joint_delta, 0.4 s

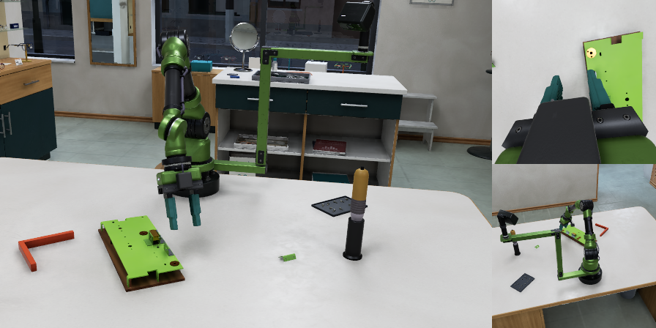R joints 8 29 18 101 -6 37 -39, 493 89 104, 31 21 -93, 54 -84 -1, 45. Camera 1586 345 612, -95 -10 -31, -12 99 4

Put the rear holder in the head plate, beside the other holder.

R318537439450405581653513
